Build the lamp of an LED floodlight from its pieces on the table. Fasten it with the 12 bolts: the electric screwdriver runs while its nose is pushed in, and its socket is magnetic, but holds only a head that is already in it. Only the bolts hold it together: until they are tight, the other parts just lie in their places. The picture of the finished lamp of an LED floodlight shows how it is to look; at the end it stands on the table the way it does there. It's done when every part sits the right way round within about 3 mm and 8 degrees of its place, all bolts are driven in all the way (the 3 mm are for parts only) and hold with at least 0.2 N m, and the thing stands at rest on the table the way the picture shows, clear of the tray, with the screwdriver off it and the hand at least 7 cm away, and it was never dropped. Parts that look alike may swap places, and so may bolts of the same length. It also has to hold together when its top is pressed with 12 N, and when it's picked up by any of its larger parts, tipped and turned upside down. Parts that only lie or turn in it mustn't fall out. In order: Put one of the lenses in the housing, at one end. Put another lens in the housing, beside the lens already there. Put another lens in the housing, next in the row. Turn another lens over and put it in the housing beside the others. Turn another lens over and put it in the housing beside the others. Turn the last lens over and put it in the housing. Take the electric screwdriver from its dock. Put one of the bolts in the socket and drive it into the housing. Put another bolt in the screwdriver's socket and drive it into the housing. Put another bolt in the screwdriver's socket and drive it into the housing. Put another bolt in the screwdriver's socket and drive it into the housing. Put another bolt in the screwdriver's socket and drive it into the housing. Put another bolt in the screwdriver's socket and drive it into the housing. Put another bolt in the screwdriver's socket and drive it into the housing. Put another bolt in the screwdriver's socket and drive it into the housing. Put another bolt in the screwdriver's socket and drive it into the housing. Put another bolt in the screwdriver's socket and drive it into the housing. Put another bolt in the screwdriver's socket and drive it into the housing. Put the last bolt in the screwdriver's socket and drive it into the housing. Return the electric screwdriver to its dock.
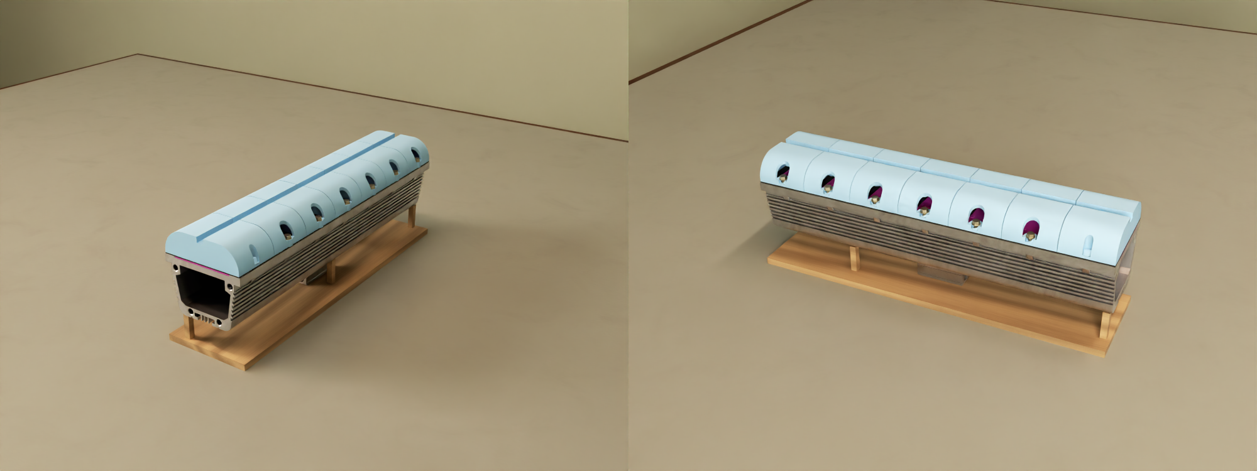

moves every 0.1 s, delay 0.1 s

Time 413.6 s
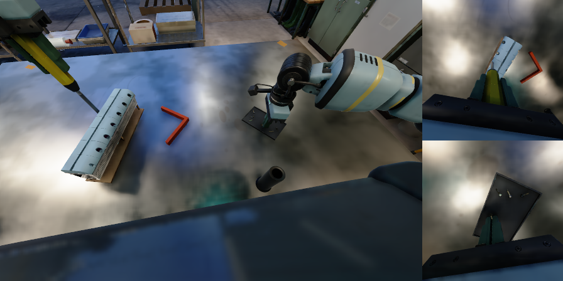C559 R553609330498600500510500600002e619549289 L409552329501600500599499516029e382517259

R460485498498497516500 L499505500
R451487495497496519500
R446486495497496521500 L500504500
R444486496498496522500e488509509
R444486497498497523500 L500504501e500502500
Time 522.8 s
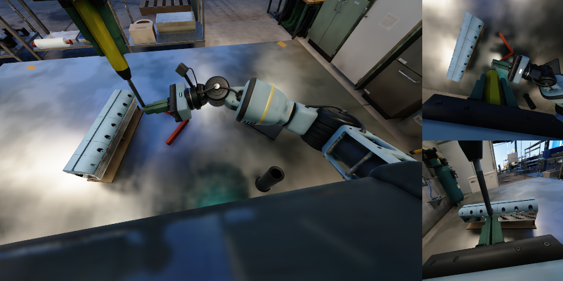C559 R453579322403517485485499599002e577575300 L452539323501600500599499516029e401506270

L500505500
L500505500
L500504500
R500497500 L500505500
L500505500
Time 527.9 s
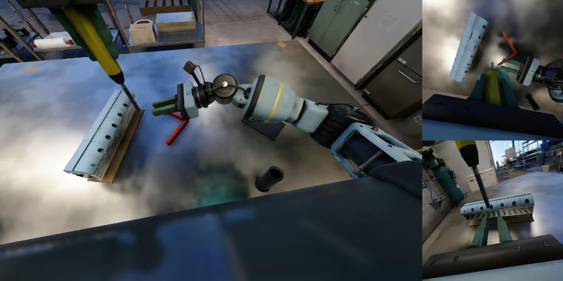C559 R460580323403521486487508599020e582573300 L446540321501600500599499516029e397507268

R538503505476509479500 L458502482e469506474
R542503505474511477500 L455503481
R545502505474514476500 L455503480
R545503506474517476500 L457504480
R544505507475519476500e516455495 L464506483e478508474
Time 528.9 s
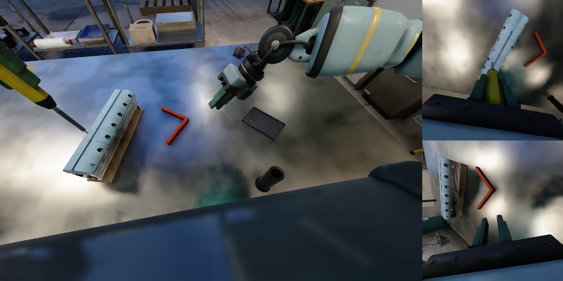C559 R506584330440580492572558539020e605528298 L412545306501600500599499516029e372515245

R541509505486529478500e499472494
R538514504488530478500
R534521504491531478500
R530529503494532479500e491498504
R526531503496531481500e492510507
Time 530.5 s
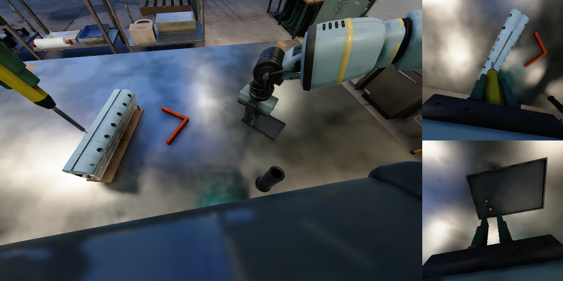C559 R539608334500600500578500437020e600522299 L412545306501600500599499516029e372515245

hold
hold
hold
hold
hold
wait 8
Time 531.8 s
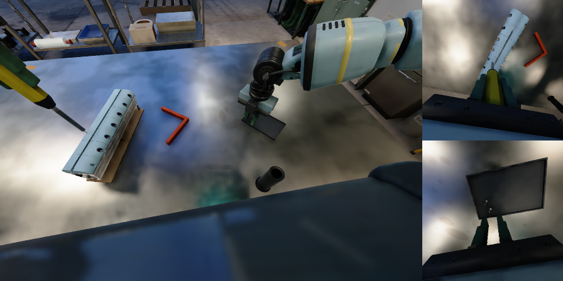C559 R539608334500600500578500437020e600522299 L412545306501600500599499516029e372515245

hold
hold
hold
hold
hold
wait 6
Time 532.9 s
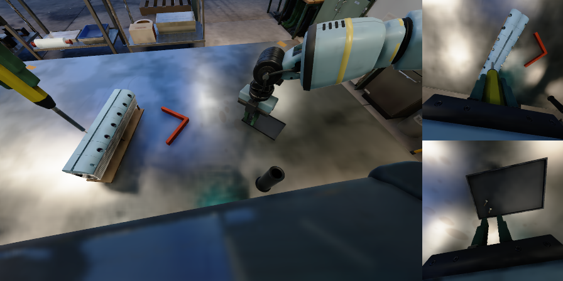C559 R539608334500600500578500437020e600522299 L412545306501600500599499516029e372515245

hold
hold
hold
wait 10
R501500500500501500500 L498499500
R502502502500502500500 L494500501
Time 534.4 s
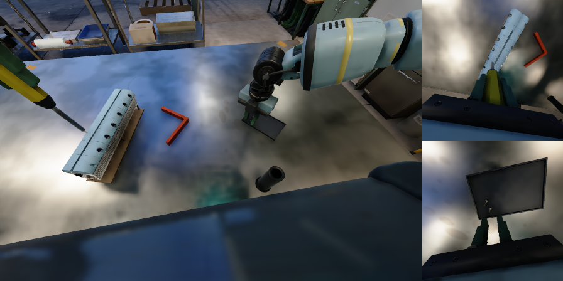C559 R539608334500600500578500437020e600522299 L412545306501600500599499516029e372515245

R503503505500503500500 L491501501
R505503506500504500500 L489502501
R505503506500504500500 L490503501
R503504504 L494506501
R501505502500501500500 L498508501
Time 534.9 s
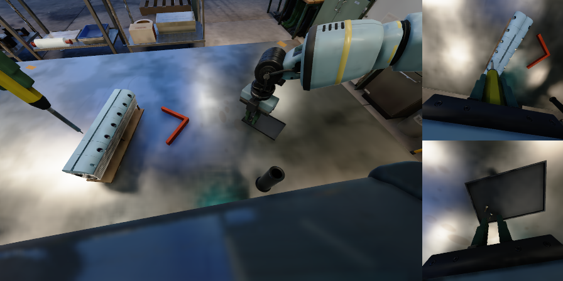C559 R541610336500600500574500433020e601523299 L407546307501600500599499516029e371517244

R500504501 L500508500
R500504500 L500506500e499499498
R500503500 L500504500
R500502500500500500492 L501501500
hold
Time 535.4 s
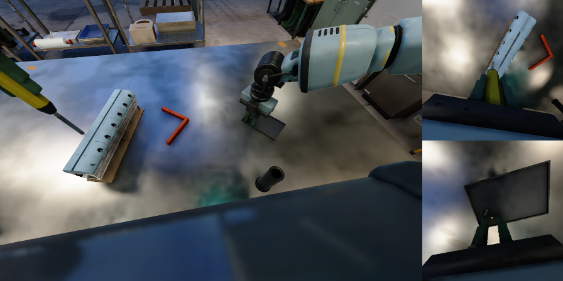C559 R541612337500600500573500432020e600524300 L407551307501600500599499516029e370518243

R500500500500500500495 L500500500
R500500500
R500500500500500500497 L500501499
L500501500
L500501501
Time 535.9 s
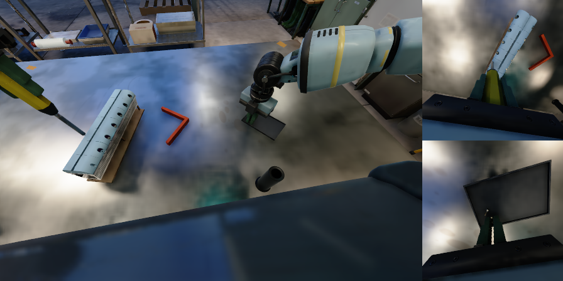C559 R541613337500600500573500432006e600524300 L407552307501600500599499516029e370518243

L500501500
hold
L500499500
hold
R502499500
R505499499
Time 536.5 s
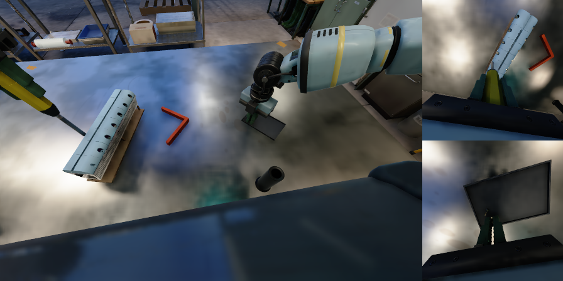C559 R541613337500600500573500432006e600524300 L407552307501600500599499516029e370519243

R508499499
R510500499
R511500498
R510500497
R507500498
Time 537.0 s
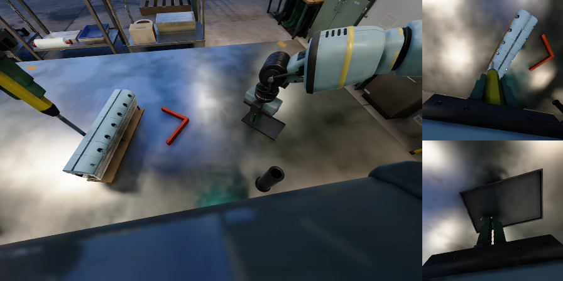C559 R545612336500600500574500432006e604524298 L407552307501600500599499516029e370519243

R504501500500500500514e505504498
hold
hold
hold
hold
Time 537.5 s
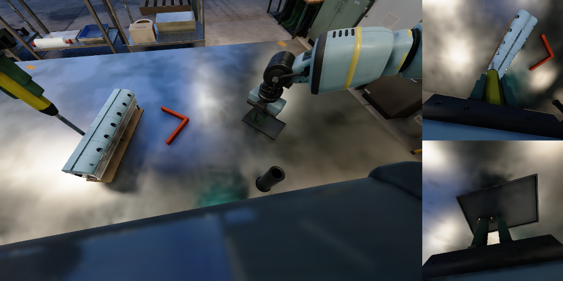C559 R547612336500600500574500432020e606525297 L407552307501600500599499516029e370518243

hold
R500499499
R500497499500501500500
R498495499500504500492
R494493496500509500500
R492492495500513500495
R492494495500513500500
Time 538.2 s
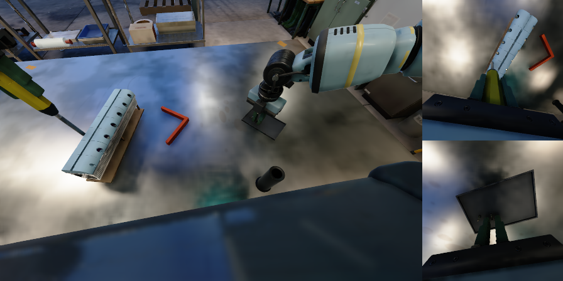C559 R546610335500600500569500427012e605523297 L407552307501600500599499516029e370518243

R494497496500510500500
R497499498500505500500
hold
hold
hold
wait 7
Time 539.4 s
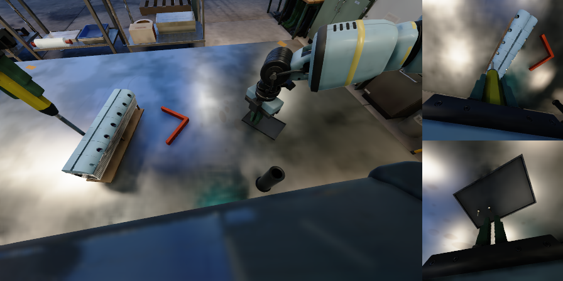C559 R544608333500600500557500418009e604522297 L407552307501600500599499516029e370518243

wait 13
R501500500500499500500
R503501501500496500500 L500501500
R505503503500494500500 L500502500
R506504504500492500500 L500503500
R505505504500491500500 L500504500
R503505503 L500504500
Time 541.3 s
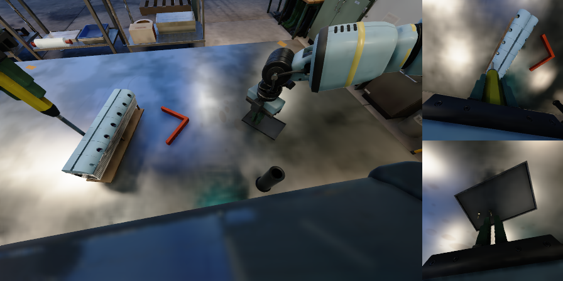C559 R545609334500600500564500423009e605523297 L407553307501600500599499516029e370519243

R501505501500498500500 L500506501
R501505500
R500504500 L500505501
R500503501
R500502501
